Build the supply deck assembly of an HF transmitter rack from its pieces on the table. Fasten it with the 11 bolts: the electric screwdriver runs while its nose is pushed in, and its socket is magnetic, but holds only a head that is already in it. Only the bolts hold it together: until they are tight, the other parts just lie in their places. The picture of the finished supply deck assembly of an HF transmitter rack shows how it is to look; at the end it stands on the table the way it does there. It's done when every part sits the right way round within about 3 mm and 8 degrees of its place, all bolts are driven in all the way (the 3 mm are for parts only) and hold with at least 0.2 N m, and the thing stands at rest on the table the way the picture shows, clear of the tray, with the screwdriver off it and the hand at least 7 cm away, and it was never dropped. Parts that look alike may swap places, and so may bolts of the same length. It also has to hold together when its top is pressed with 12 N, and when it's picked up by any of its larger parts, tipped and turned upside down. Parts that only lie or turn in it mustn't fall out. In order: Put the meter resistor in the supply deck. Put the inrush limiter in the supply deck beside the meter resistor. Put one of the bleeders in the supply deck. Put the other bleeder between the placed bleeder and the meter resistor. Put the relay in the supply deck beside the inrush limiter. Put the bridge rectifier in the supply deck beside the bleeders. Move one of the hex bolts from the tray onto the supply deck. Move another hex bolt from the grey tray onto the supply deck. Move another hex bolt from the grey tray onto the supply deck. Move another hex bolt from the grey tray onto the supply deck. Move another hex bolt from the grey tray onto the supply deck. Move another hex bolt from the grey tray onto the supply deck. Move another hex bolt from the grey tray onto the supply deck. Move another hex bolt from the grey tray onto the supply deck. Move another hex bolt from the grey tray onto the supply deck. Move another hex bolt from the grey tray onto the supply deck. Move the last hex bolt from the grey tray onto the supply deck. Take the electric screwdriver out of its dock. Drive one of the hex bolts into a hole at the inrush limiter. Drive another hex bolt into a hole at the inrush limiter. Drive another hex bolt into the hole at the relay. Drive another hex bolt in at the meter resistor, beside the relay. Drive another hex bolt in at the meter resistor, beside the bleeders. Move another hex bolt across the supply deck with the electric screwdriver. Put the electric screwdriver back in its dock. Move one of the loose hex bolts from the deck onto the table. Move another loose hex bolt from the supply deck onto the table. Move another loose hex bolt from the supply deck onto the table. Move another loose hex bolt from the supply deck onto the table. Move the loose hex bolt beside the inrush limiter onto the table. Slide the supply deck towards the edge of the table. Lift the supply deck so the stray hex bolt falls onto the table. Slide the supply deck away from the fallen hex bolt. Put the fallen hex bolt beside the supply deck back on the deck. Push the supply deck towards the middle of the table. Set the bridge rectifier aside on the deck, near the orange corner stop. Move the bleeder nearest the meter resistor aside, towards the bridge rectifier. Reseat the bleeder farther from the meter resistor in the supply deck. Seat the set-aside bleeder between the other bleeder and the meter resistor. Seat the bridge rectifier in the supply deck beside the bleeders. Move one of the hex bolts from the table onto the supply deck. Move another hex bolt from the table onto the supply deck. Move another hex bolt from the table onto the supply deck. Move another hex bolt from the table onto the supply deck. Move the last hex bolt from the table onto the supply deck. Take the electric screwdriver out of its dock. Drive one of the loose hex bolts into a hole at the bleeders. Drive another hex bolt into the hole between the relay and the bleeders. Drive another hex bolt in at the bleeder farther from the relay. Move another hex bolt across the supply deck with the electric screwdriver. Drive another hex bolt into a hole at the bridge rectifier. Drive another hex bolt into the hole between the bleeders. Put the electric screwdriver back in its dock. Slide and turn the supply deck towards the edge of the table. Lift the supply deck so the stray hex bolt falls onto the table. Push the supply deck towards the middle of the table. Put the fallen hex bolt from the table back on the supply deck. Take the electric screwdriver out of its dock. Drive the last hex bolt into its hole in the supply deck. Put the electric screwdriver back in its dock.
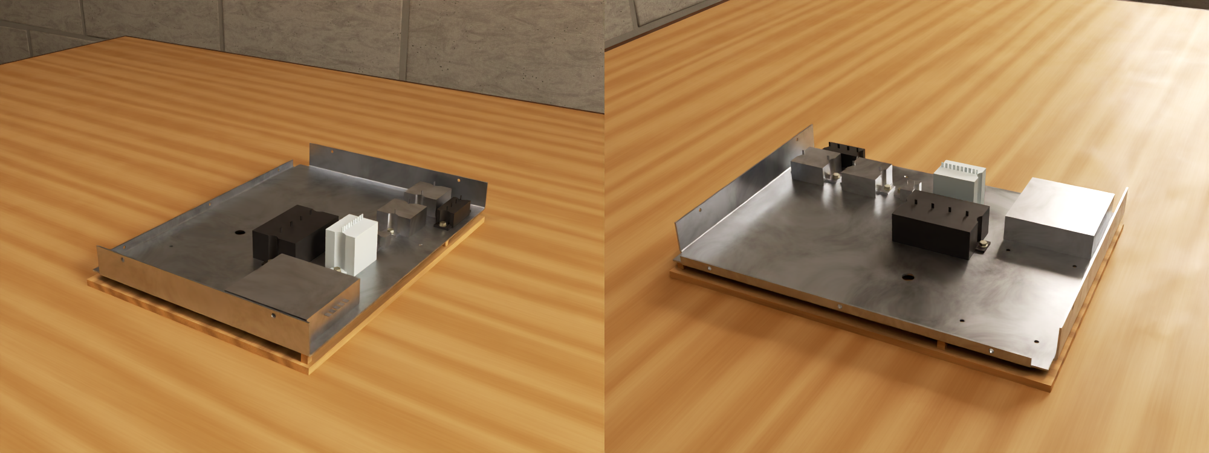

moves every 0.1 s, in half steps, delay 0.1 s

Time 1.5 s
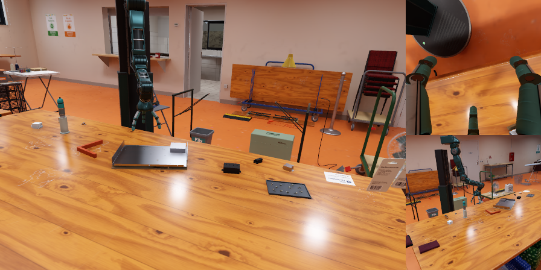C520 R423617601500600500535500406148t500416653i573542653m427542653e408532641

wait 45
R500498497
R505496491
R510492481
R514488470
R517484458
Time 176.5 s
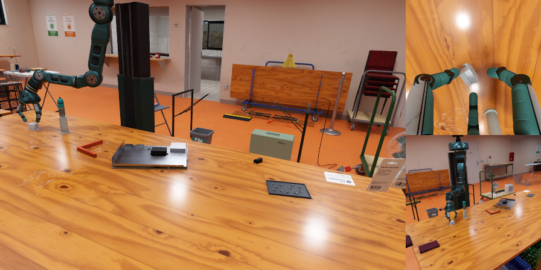C520 R268611590499600500589501546062t500461653i534520653m466520652e349554612

R500512500
R499514498500504500500
R500518500500504500500
R500522500500504500500
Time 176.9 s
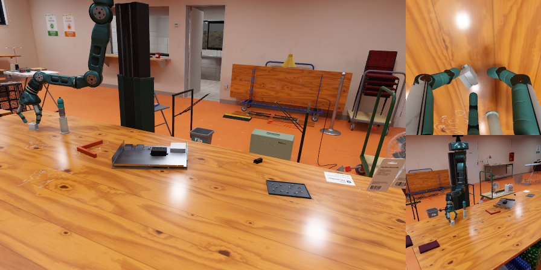C520 R268613590500600500589500545062t500461653i534520653m466520652e349554612

R503522500
R502516499500502500500
R502512499
R500506500t500503500i498499500m501499500
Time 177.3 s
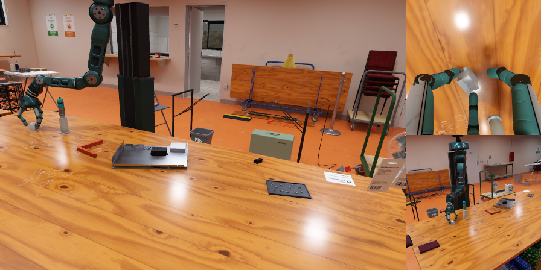C520 R268617590500600500590500543062t500461653i534520653m466520652e349554612

Rt500503499m502499499
R500502500500498500500t500506498i493496498m507496498
R500502500t500509498i489494497m511493497
R500500500500498500500t500508498i490494497m510494498
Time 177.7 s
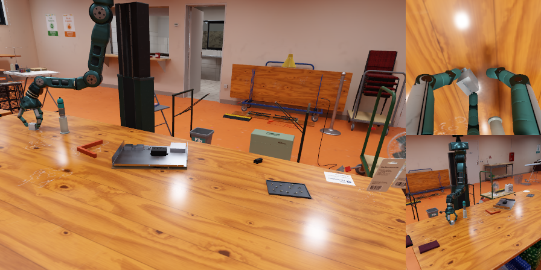C520 R268618590500600500590500543055t500465652i531518652m469518652e349554612

R498500501500498500500t500507499i491495498m509495498
R498500501500496500500t500507498i493496498m507496498
Rm507496498
R500500503500498500500t500508498i496497499m509494497
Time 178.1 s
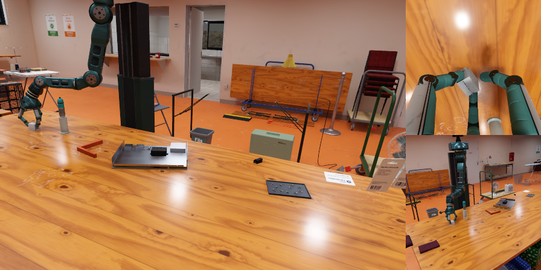C520 R268618590500600500589500545037t500471651i519511649m476514650e348554612

R500498503500498500500
R500498500500498500500t500508498m509495497
R500498500500498500500t500509498i498499500m510494497
R500500500
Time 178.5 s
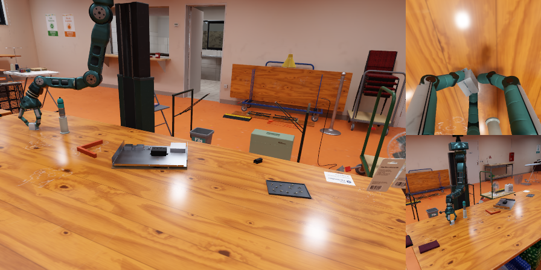C520 R268618591500600500589500546032t500472651i515509648m476514650e348554612

hold
hold
Rm511494496
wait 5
Rm511494496
Rm511494496
Rm511494496
Rm511494496
Rm511494496
Rm511494496
Rm511494496
R500496500m511495496
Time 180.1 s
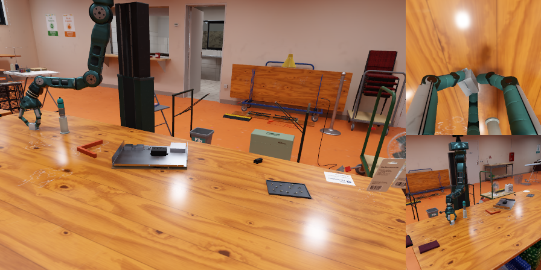C520 R268618591500600500588500547031t500473652i514508648m476514651e348554612

R500492500
R500486500m511495496
R500476500m511495496
R500462500m511495496
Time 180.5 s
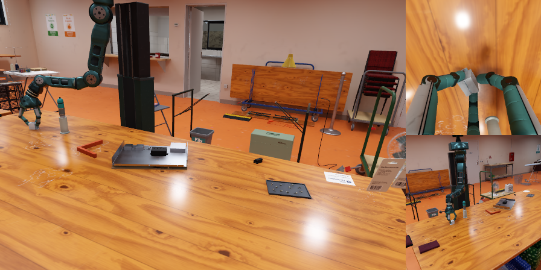C520 R268617591500600500588500547031t500473652i514508648m476514651e348554612

R501454502500498500500m511495496
R502450506502494499500m511495496
R506452511503484497500m511495496
R510458518502472496500m511495496
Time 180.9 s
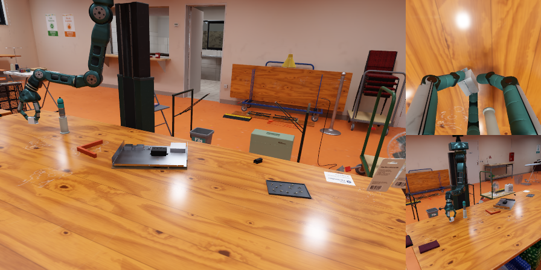C520 R269608591500600501588500548031t500473652i514508648m476514651e349554612

R517468527503458495500m511495496
R522478533503444495500m511495496
R528486537502434496500m511495496
R532490536498432501500m511495496
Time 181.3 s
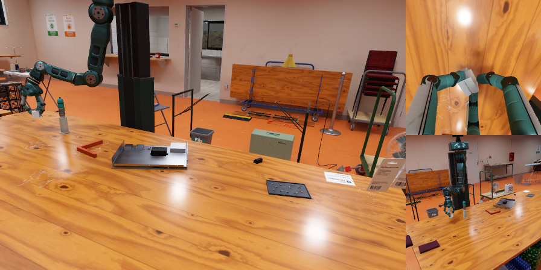C520 R272601596502600503570496571031t500473652i514508648m476514651e348554614

R537492535498430504500m511495496
R538496536500430510500m511495496
R536500537504432515500m511495496
R535504539511434519500m511495496
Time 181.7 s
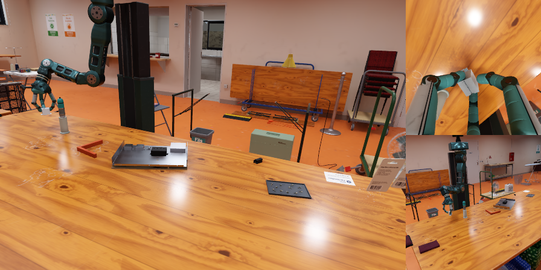C520 R279599604496600503526498596030t500473652i514508648m476514651e350555616

R532506538516436523500m511495496
R526506538522438526500m511495496
R521504537526440528500m511495496
R518502534527440527500m511495496
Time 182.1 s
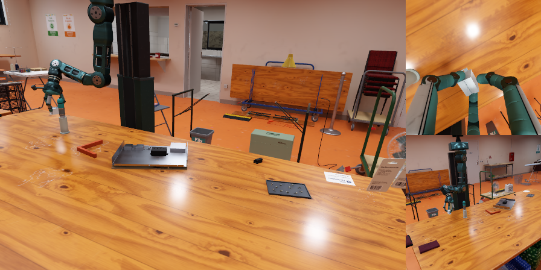C520 R286600612477597507481488597030t500473652i514508648m477514651e359556616

R516500531530440524500m511495496
R513498528532440523500m511495496
R512496524532440520500m511496496
R511496519534438516500m511496496
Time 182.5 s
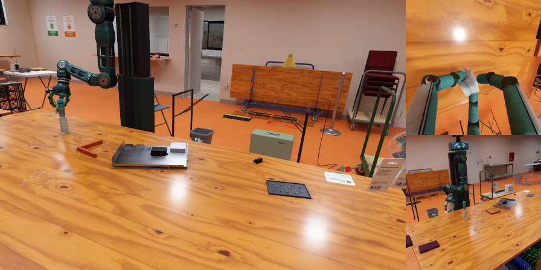C520 R289600619455589512447463576030t500473652i514508648m477513651e368556615

R511494517534438513500m511496496
R510494515535438507500m511496496
R510496515535438505500m511496496
R512498514534438500500m511496496
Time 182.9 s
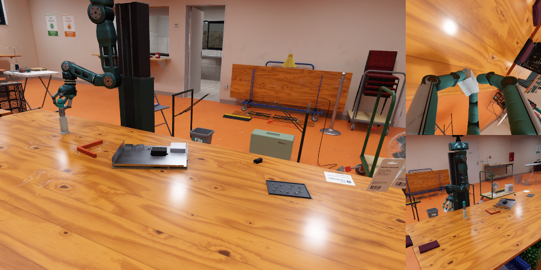C520 R291598623442581509426443534030t500473652i514508648m477513651e375556614

R515500511533436496500m511496496
R516500510532436492500m511496496
R515502511531438487500m511496496
R516504513532438482500m511496496
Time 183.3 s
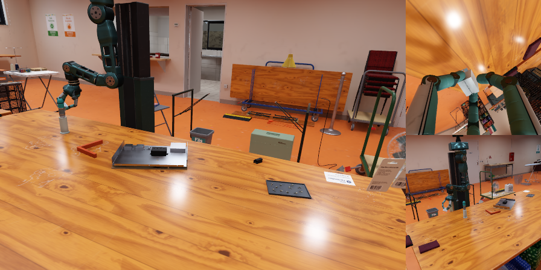C520 R294598626441581501420442484030t500473652i514508648m477513651e377555614

R517504514530438480500m511496496
R517504517528440477500m511496496
R517504520525440471500m511496496
R515502518524440467500m511496496
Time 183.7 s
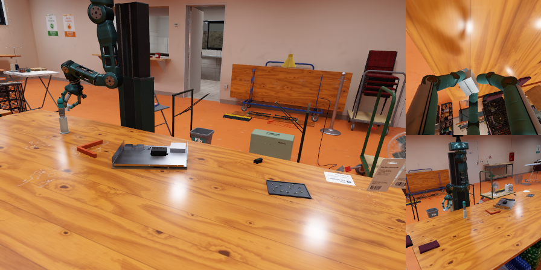C520 R297599629455589495431461439030t500473652i514508648m477513651e376555614

R514500517522440466500m511496496
R511500517519440466500m512496496
R510502518516440466500m512496496
R510502518511438470500m511496496
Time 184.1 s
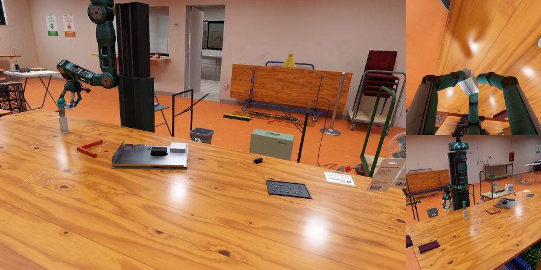C520 R301600633480598495459487410030t500473652i514508648m477513651e370556615

R511502517508436475500m511496496
R515504518507434484500m511496496
R520506515505436491500m511496496
R521506513504442499500m511496496
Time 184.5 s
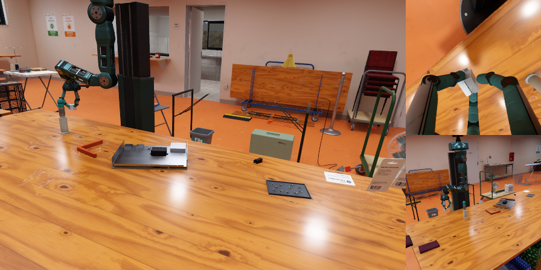C520 R304600637500600497503497400030t500473652i514508648m477513651e369556615

R519504510504452502500m511496496
R514502507503468503500m511496496
R508502504501482504500m511496496
R504500502501492504500m511496496
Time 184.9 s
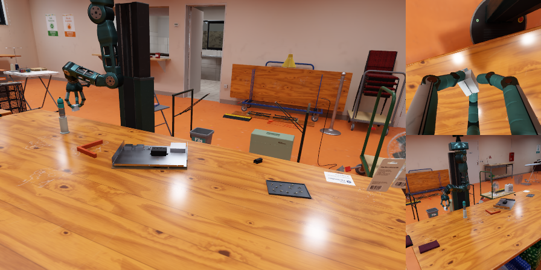C520 R308601639502600500537500407030t500473652i514508648m477513651e378555614

R503500500m511496496
R500500500500500500500m511496496
R500500500m511496496
Rm512496496
Rm512496496
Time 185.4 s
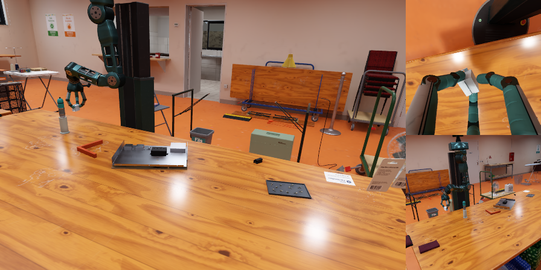C520 R308602639500600501540501408030t500473652i514508648m477513651e380555613

Rm512497496
Rm511497496 B500500501
R500500497m511497496 B499500505
R501500494500498500500m512497496 B497500511
R500500490500496500500m512497496 B496500518
R500498487500494500500m512497496 B495500524
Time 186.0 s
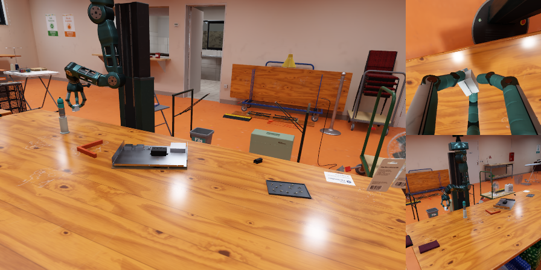C520 R308602638500600501542501409030t500473652i514508648m477513651e381555614

R498498486500494500500m512497496 B494500530
R498500486500494500500m512497496 B492500536
R501500486500494500500m512497496 B490500542
R503500487500494500500m512497496 B489500547
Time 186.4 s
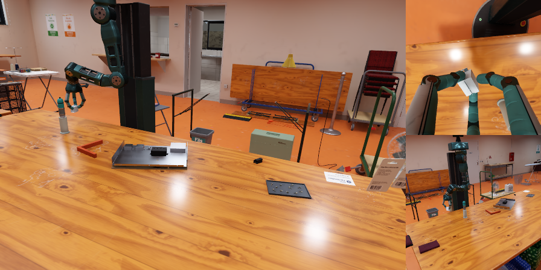C520 R309602631500600501553501415030t500473652i514508648m477513651e384555617

R503500487498494501500m512497496 B488499553
R503500487m512497496 B487499558
R503500487500496500500m512497496 B486499562
R502498490500496500500m512497496 B486499565
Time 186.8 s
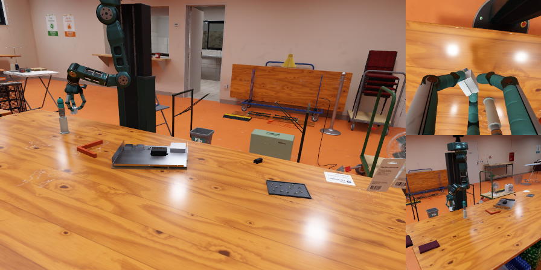C520 R314602622499600501568501427030t500473652i514508648m477513651e390555623

R504500492499496498500m512497496 B485499570
R505500491499496498500m512497496 B483499573
R505500491500494500500m512497496 B482499577
R505500493m512497496 B482499581
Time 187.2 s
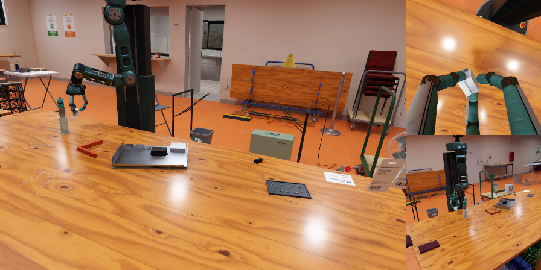C520 R321602613500600500583500444030t500473652i514508648m477513651e395555631

R503500495500496500500m512497496 B482498583
R502500493m512497496 B481498585
R503500495m512497496 B481498585
Rm512497496 B480498587
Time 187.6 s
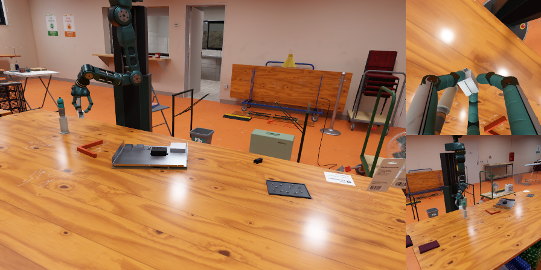C520 R332602605500600501595501469030t500473652i514508648m477513651e398554643

R502500499500498500500m512497496 B480498588
Rm512497496 B480498588
Rm512497496 B481498588
Rm512497496 B481498587
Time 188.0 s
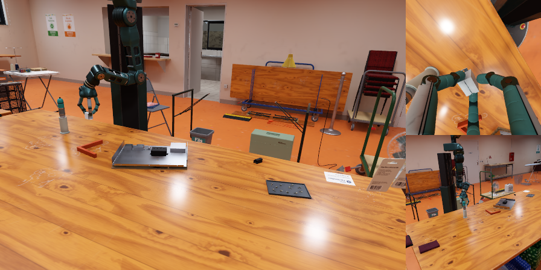C520 R346602601499600501600501495030t500473652i514508648m477513651e399554655

Rm512497496 B481498585
R497498500m512497496 B481498584
R497498503499502498500m512497496 B481498582
R496500501m512497496 B482498580
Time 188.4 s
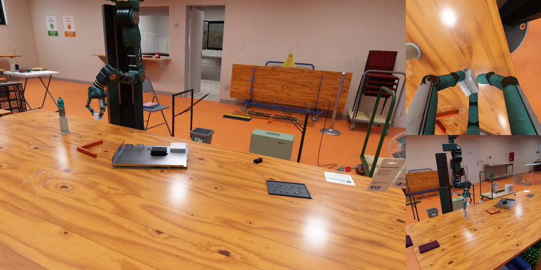C520 R358602600499600501598501520030t500473652i514508648m477513651e396554666

R494500502500502500500m512497496 B483498576
R493500501m512497496 B484498573
R494500499500504500500m512497496 B484498570
R493500498500504500500m512497496 B485498566
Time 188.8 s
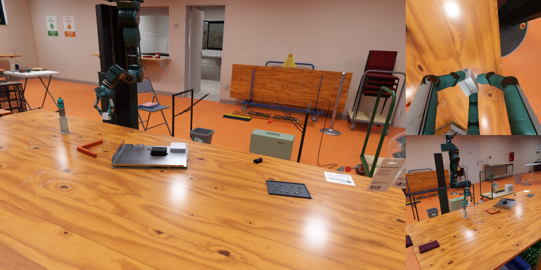C520 R368601603500600500591500541030t500473652i514508648m477513651e392554675

R490500500500504500500m512497496 B486499561
R490500500500504500500m512497496 B488499557
R489500499500504500500m512497496 B489499554
R490500498m512497496 B490499549
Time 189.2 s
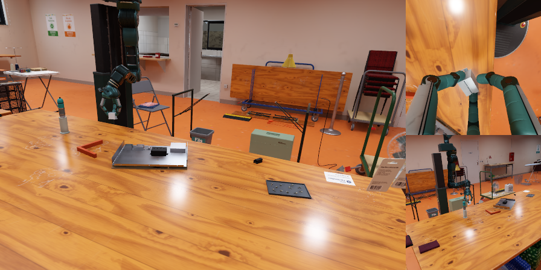C520 R375602607500600500584500554030t500473652i514508648m477513651e388555682

R490500498500504500500m512497496 B490499543
R489500499500506500500m512497496 B492499537
R486500499500506500500m512497496 B493499530
R485500497500506500500m512497496 B495499525
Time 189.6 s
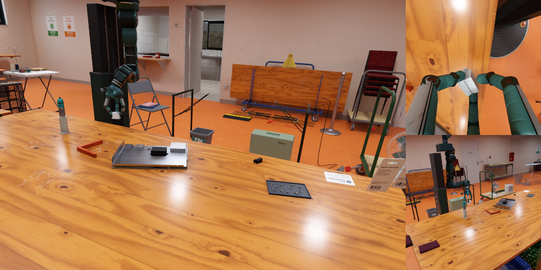C520 R379602609500600500578500563030t500473652i514508648m477513651e384555685

R486498496500506503500m512497496 B496499519
R487498497500506503500m512497496 B498499513
R487500497500506500500m512497496 B499499507
R487500497m512497496 B504499503
